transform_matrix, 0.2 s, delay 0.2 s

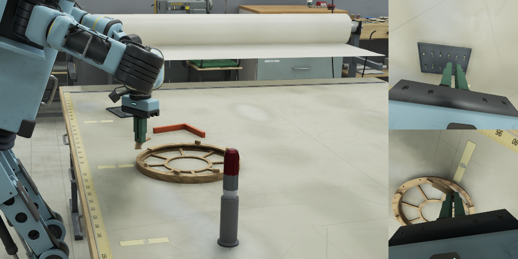R 329 -182 84, 0 -1 -100, -55 83 0, 7. L 393 413 63, -1 0 -100, 15 -99 0, 9. Base. Camera 29 -1913 620, 25 93 -28, 97 -25 2
right matrix: -0.832 -0.555 -0.003 0.329 -0.555 0.832 -0.007 -0.182 0.006 -0.004 -1.000 0.084; gripper: 0.007
left matrix: 0.989 0.151 -0.009 0.393 0.151 -0.989 0.002 0.413 -0.008 -0.004 -1.000 0.063; gripper: 0.009
base: 0.000 0.000 0.000

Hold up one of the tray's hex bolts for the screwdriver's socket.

right matrix: -0.832 -0.555 -0.001 0.337 -0.555 0.832 -0.005 -0.145 0.003 -0.004 -1.000 0.052; gripper: 0.000
left matrix: 0.938 0.346 -0.008 0.390 0.346 -0.938 0.008 0.428 -0.005 -0.010 -1.000 0.037; gripper: 0.010
